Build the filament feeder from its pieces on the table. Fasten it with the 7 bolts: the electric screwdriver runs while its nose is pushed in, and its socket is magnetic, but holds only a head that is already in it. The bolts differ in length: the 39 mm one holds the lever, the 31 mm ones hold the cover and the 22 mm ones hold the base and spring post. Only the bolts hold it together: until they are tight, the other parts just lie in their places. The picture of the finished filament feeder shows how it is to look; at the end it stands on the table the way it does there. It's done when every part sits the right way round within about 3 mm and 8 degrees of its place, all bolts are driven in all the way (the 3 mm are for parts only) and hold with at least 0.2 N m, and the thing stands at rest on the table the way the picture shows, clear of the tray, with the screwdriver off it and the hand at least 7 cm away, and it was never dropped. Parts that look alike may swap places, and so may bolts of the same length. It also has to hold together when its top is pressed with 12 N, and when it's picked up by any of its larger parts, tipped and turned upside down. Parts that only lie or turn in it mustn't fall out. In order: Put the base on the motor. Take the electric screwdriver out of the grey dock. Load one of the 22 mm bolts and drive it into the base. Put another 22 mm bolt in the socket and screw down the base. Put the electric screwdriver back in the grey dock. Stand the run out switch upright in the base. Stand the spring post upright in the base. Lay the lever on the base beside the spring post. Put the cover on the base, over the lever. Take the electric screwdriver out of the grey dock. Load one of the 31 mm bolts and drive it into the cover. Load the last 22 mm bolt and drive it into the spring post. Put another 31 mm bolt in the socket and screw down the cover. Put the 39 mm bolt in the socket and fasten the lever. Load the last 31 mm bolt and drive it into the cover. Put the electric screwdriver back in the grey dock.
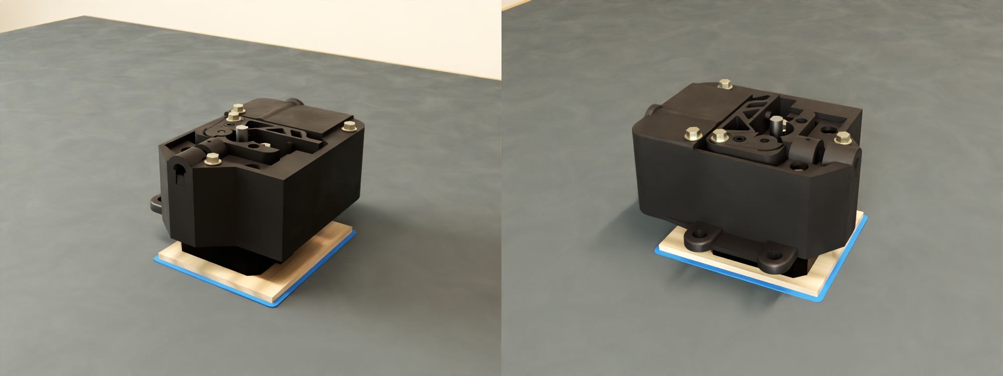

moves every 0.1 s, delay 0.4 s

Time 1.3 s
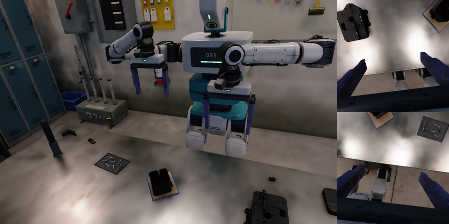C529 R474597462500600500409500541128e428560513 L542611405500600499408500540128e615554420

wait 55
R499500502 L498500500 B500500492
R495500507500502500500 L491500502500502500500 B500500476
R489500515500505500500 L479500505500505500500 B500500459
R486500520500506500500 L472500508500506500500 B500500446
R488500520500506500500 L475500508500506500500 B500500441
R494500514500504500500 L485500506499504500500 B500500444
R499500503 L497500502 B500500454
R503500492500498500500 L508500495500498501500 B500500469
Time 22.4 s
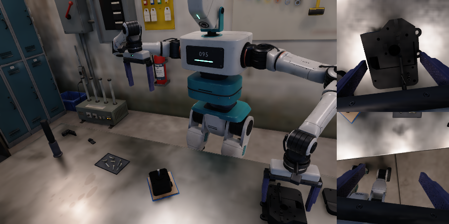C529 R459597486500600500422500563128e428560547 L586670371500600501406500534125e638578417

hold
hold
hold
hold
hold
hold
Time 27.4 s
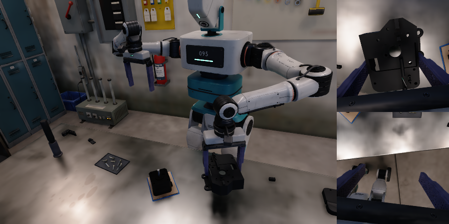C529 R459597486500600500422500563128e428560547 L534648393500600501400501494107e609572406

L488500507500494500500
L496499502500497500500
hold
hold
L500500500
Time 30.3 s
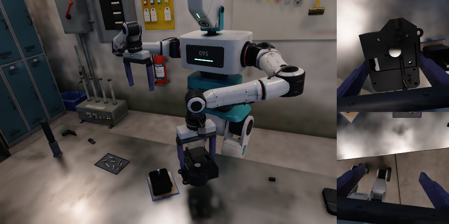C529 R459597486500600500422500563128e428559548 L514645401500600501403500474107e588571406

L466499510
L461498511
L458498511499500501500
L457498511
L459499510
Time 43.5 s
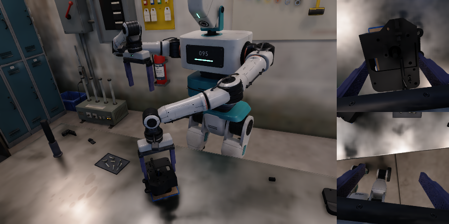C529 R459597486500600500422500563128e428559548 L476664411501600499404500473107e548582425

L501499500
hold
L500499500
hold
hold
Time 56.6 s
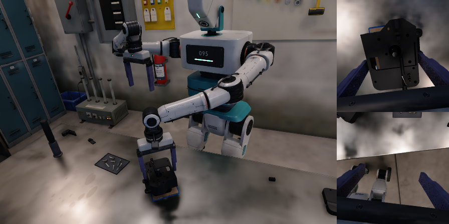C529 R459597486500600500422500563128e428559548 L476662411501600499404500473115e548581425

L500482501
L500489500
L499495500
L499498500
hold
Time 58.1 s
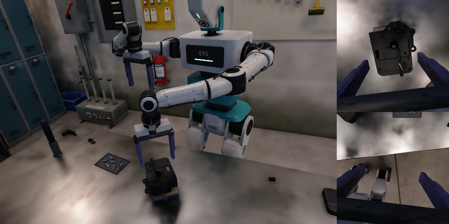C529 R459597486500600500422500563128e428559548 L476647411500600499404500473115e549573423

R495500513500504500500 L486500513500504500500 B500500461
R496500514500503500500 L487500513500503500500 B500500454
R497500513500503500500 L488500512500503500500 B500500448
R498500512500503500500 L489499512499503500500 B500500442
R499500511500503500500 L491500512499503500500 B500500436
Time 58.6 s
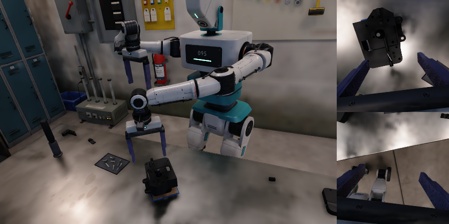C529 R455597496500600500429500571128e429560560 L465647419500600500402500483115e538574428

R500500510500503500500 L492500511500503501500 B500500431
R500500509 L493500510500503501500 B500500427
R501500508500502500500 L495500509 B500500424
R501500507 L497500508500502500500 B500500422
R501500505500501500500 L498500506 B500500420
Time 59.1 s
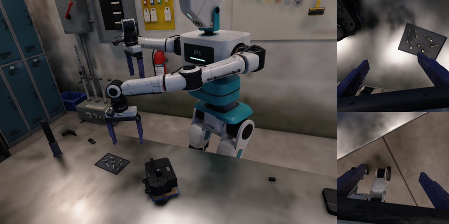C529 R449597525500600500451500587128e440561593 L438647449501600499400501510115e512574445

R501500503 L498500504 B500500420
R501500502500501499500 L499500503 B500500421
R500500500 B500500422
L499500498 B500500424
R499500497501499500500 L499500496 B500500427
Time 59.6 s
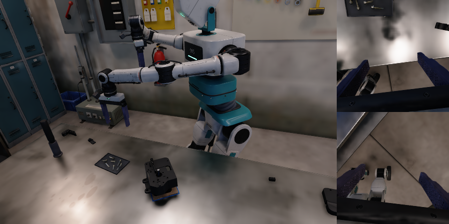C529 R454597562500600500482500598128e466561629 L418647494501600499409501542115e488574470

R498499496 L499500494500499501500 B500500431
R496499495500498500500 L499500492500498501500 B500500436
R495500494 L499499490500498500500 B500500442
R494500493500498500500 L498499488500498500500 B500500448
R493500492500497500500 L497500487500497500500 B500500455
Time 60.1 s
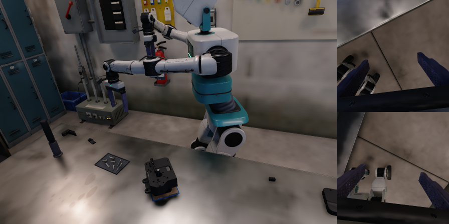C529 R468597592500600500512500599128e499561652 L413647537500600499426501567115e473574494

R492500491500497500500 L496500486501497500500 B500500463
R492500491500497500500 L496500485501497500500 B500500470
R491500491500496500500 L496500483500497499500 B500500478
R490500491500496500500 L495500483500497499500 B500500486
R490500490500497500500 L495500483500496500500
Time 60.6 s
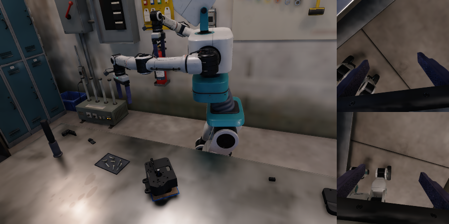C529 R480597607500600500529500596128e522561660 L416647563499600499439501579115e463574505

R490500491501497500500 L495500483500496500500
R492500493501497500500 L496500486
R496500496 L498500492500499500500
R499500498 L500500497500499500500
R500500499499500501500
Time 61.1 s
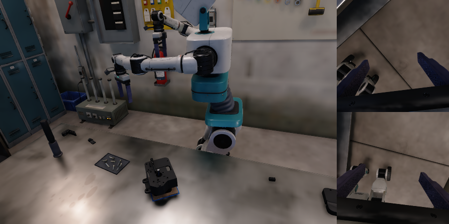C529 R481597607500600500530500595128e525561659 L417647564500600499439500580115e457574502

hold
R500500500500500500500 L500500500
hold
hold
hold
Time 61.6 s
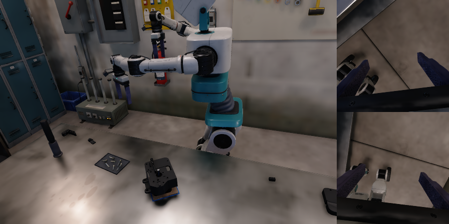C529 R478597605500600500528500596128e522560658 L416647560499600499437500578115e456573497

hold
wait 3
B505500500
B514500501
R498501500 L499501499 B525500502
R497501500 B536500502
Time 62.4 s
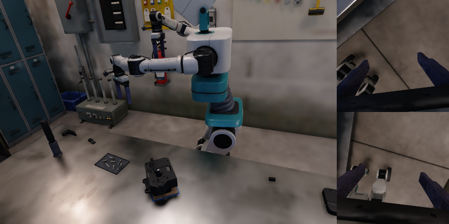C529 R478597605500600500528500596128e522560658 L416647560500600499437500578115e456573497

L498501499 B545500503
R498501500 L498501499 B552500503
B558500504
R499500499500499500500 L500501499500499500500 B562500504
R499500499 B564500504
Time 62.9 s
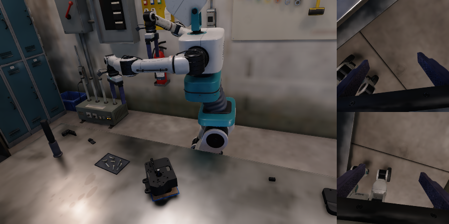C529 R466597608500600500527500596128e512560660 L404647562499600499437500578115e446573499

L499500499 B564501504
B563501504
B560500504
L501500501 B555500503
R501500501 B549500503
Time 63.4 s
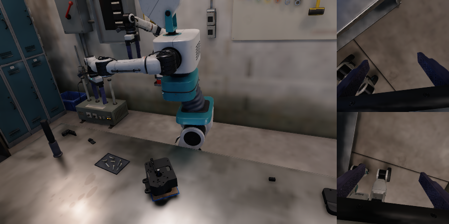C529 R431597615500600500525500597128e478560668 L370647568499600499435500576115e415573506

B541500502
B531500502
R502499500 L501499501 B521500502
R503499500500501500500 L501498501500501500500 B510500501
L501499501
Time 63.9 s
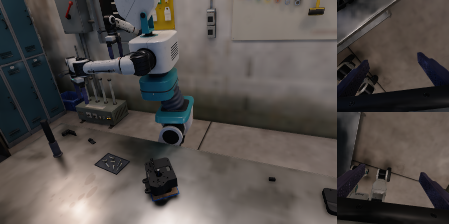C529 R403597621500600500524500597128e445560675 L342647574500600499434500575115e384573512

R502500501 L502499502
hold
hold
hold
hold
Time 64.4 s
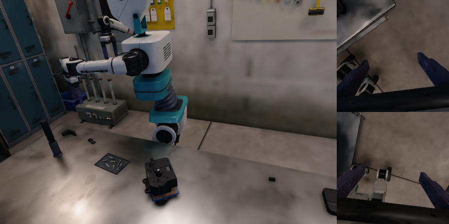C529 R393597623500600500524500597128e435560678 L332647576500600499434501575115e375573515

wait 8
B500500502
R498500498500499500500 L499500496500499500500 B500500512
R493500492500497500500 L497500486500497500500 B500500528
R487500484500495500500 L495500473500495500500 B500500544
R485500480500494500500 L496500467500494500500 B500500556
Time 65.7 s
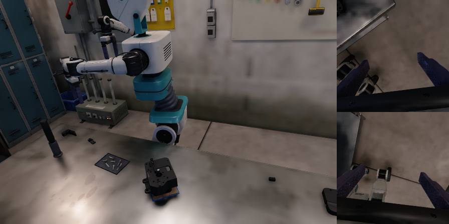C529 R393597623500600500524500597128e435560678 L333647576500600499434500575115e375573515

R488500481501495500500 L499500471501494500500 B500500563
R492500486500496500500 L501500480500496499500 B500500564
L501500490500498499500 B500500559
R500500502500500501500 L500500502500500500500 B500500550
R503500510500502501500 L498500513500503500500 B500500537
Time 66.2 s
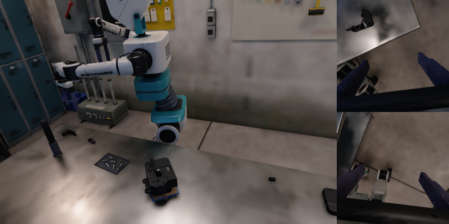C529 R383597610500600500508500600128e415560666 L331647553499600499423500564115e380573492

R506500517500505500500 L496500523499505500500 B500500520
R508500522500506500500 L495500531499506500500
R508500523499506500500 L495500531499506500500
R507500516499505500500 L496500522500504500500
R504500507 L498500510500502500500
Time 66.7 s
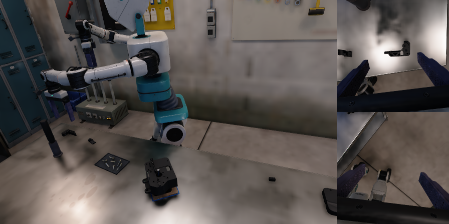C529 R371597583500600500482500598128e391560649 L336647515500600500409500542115e395573470

R501500502 L499500503
hold
hold
hold
hold
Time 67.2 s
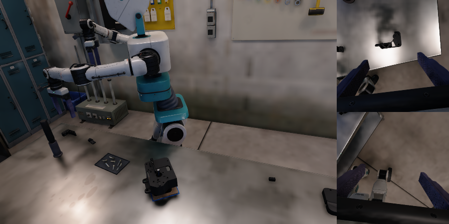C529 R374597591500600499490501599128e396561657 L333647526500600499413501549115e393574483

hold
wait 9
L500495498500501500500
L501489495500503500500
L500480488500506500500
L499472481500509500500
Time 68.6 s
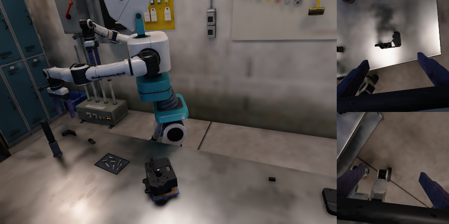C529 R374597591500600500490500599128e395561656 L333647526500600499413501549115e393573483

L498466472500509500500
L498466465500509499500
L498468460500509499500
L499471458500509500500
L499474457500508500500
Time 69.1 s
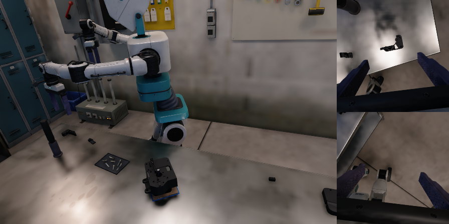C529 R374597591500600500490500599128e395561657 L333637520500600499418500558115e394569478

L499477456500508500500
L498481454500509500500
L498486452500510499500
L498494456499511499500
L499502463499511500500
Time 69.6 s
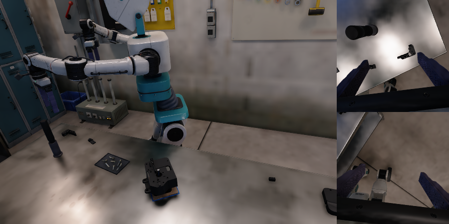C529 R374597591500600500490500599128e396561657 L333620497500600499429500571115e399561464

L499507476500509500500
L499509488500506500500
L500506496
hold
hold
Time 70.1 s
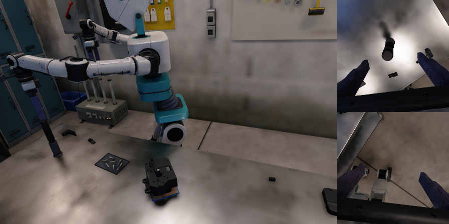C529 R374597591500600500490500599128e396561657 L333616473500600499445501583115e404559453

L500500500500500500460
L499500500500500500460
L500500500500500500460
L500500500500500500460
L500500500500500500479
hold
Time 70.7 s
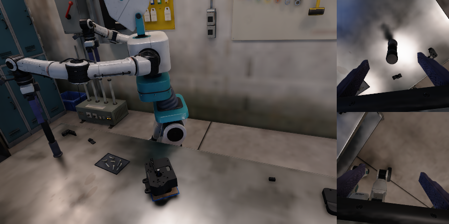C529 R374597591500600500490500599128e396561656 L333618472500600499448501585115e404560452

hold
hold
hold
hold
hold
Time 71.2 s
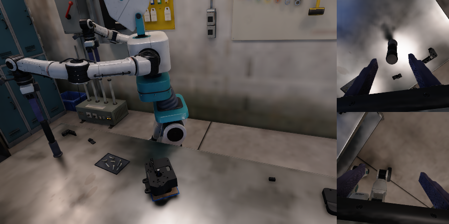C529 R374597591500600500490500599128e395561656 L333618472500600499448501585062e404560452

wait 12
L500501500
L501505500
L502511500
L503520500
L504528500
L502534500
L500537501
L500537502
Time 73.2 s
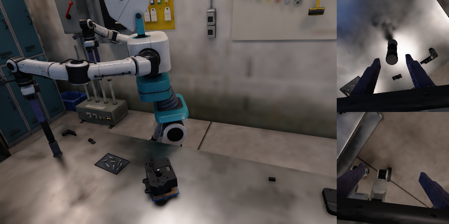C529 R374597591500600500490500599128e395561657 L333620472500600499448501585060e405561451

L500534501
L500528500
L500522500
L499516500
L499510499
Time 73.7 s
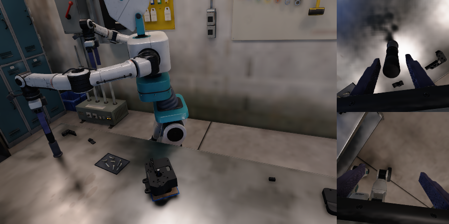C529 R374597591500600500490500599128e396561656 L334639472500600499448501585060e405570449

L500505499
hold
hold
L500500500500500500460
L500500500500500500460
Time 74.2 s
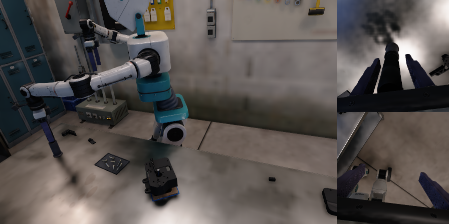C529 R374597591500600500490500599128e396561656 L334650472500600499448501586060e405575450

L500500500500500500460
hold
L500500500500500500460
L499500501500500501467
hold
hold
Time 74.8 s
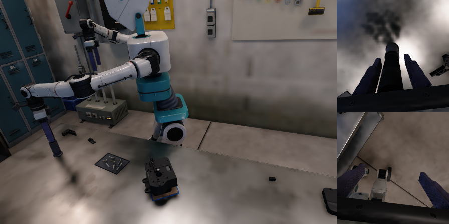C529 R374597591500600500490500599128e395561657 L334651472500600499448501585043e405576450

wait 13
L499497501
L499492501
L499484502
L500476501
L500470500
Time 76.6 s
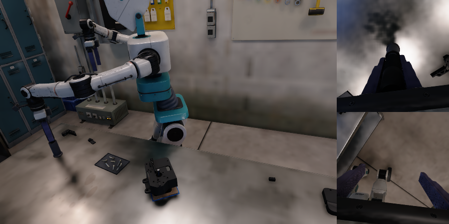C529 R374597591500600500490500599128e395561657 L334651472500600499448501585033e405575450

L500464499
L500460499
L499459499
L499465499
L500476500
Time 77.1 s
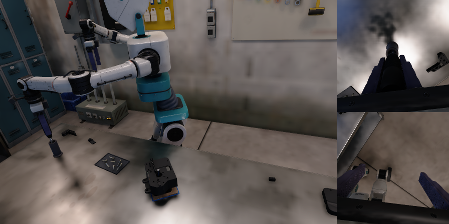C529 R374597591500600500490500599128e395561657 L334639472499600499448501585033e406571449

L501486501
L501494500
hold
hold
hold
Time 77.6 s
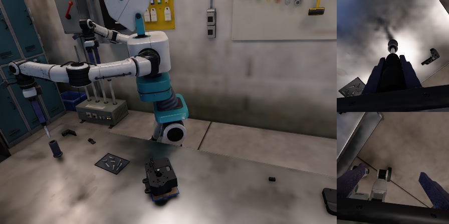C529 R374597591500600500490500599128e395561656 L334622472500600499448501585033e405563450

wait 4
R500500500 B500500504
R499500497500499500500 L502498495500499500500 B500500511
R497500492500498500500 L506498488500498500500 B500500521
R496500487500497500500 L510499483501497500500 B500500530
R495500485500496500500 L512499481501496500500 B500500539
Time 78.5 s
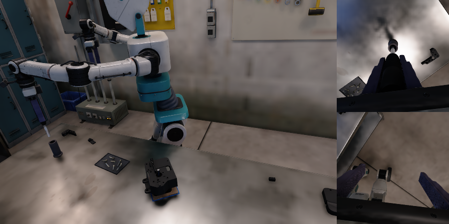C529 R374597591500600500490500599128e395561656 L334621471500600499448501585033e405562450

R496500485500496500500 L513499482500496500500 B500500547
R497500486500496500500 L513499483500496499500 B500500554
R498499488500496501500 L513499485500497499500 B500500560
R499499489500497501500 L512499487500497500500e512497490 B500500566
R500500489500498500500 L512498489500497500500 B500500571
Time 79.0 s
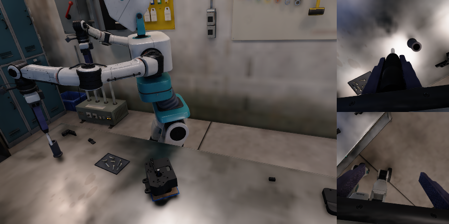C529 R369597574500600500474501596128e384561644 L349621449499600499435500576033e420563438

R500501490500498500500 L511498491500498500500 B500500575
R500500493500498500500 L509500493500498500500 B500500578
R501499495500498500500 L508499495 B500500579
R502500497 L505499498500499499500 B500500579
R501500499 L502498500 B500500578
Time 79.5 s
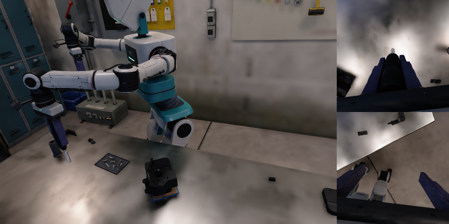C529 R368597539501600500445500584128e363560612 L387621415500600499415500552033e457562423

B500500576
R499500502 L498499501 B500500573
R498500504499501500500 L495499502500501500500 B500500569
R497500506499502500500 L491499503500502500500 B500500564
R496500507500502500500 L488498502499502500500 B500500558
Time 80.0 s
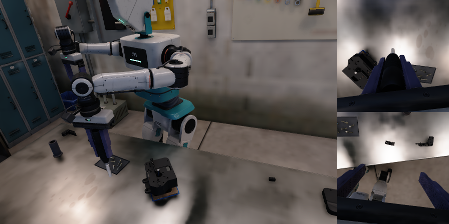C529 R377597508501600500423500564128e351559572 L432621395501600500403501524033e500562423

R495500508500502500500 L486498502499502500500 B500500551
R494500510500503500500 L484499502500503500500 B500500543
R492500511500503500500 L481499502500504500500 B500500534
R491500511500503500500 L479499501500503500500 B500500526
R491500511500504500500 L478498501500503500500 B500500517
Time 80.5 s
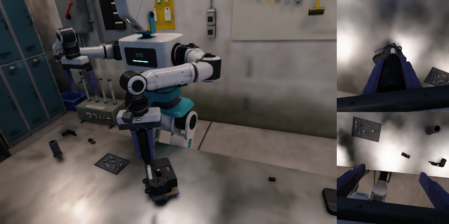C529 R391597484501600500409500542128e349560542 L473621388501600499400501499033e530562433

R491499512500504500500 L478498501499504500500 B500500508
R491499512500504500500 L478499501499504500500
R492500511500503500500 L481499501500503500500
R495500507500502500500 L488499501500502500500
R498500503 L495499500
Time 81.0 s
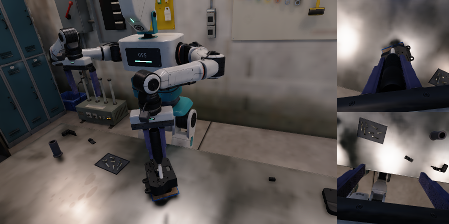C529 R394597481500600500408500539128e348561532 L479621389501600500400501495033e535562439

hold
hold
hold
hold
hold
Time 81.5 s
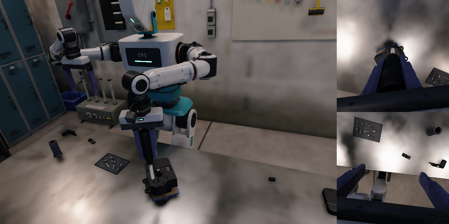C529 R391597485500600500409500542128e346561537 L472621388501600499400501499033e528562438

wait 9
R501499499
R503497495501500499500
R505499490502500499500e505491491
R509511484503500499500e506489489
R513524479503499498500e508490486
R514534475502499498500e509494484
R514538474502500499500
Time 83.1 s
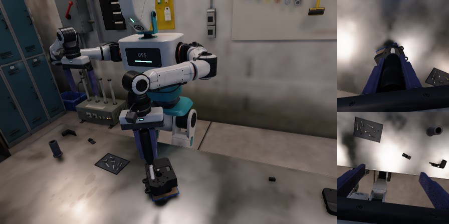C529 R391596484501600501409501542128e346561535 L472621388501600499400501499033e528562438

R513541475
R513542476501500499500
R513541477
R513542477501500499500
R513543476501500499500
